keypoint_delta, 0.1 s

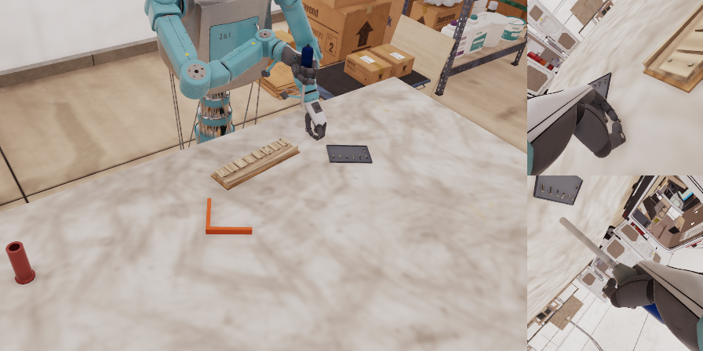R 184 749 1368, 16 5 -99, 99 2 16, 0, tips 37 63 103, 20 34 73, 5 33 72. L 245 1064 1509, 0 100 1, -58 0 81, 0, tips 17 -36 106, 19 -55 107, 6 -44 70. Base. Camera 1060, 4 64 77, 100 -6 0

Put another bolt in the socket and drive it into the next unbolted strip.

R500499500500501500500501500t498502499i502512482m499511485 L500500500t500501500i499498500m500500499
